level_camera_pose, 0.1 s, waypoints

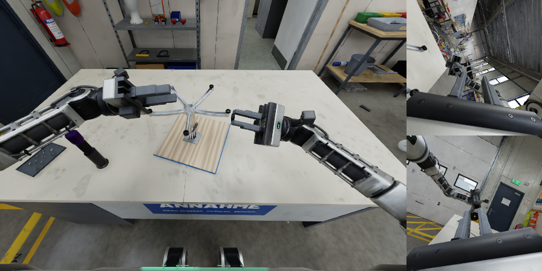R 87 258 275, -95 -32 -3, 17 -59 79, 17. L -81 200 293, 99 -14 0, -11 -85 -51, 34. Base. Head 0 50. Camera 544, 0 77 64, 100 0 0
R522564319405468497517441579017 L480550323599486500489415449034 B500500500 E500500

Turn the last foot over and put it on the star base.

R517560319409459501527442577000 L483550323599488501490415449035 B501500500 E500496
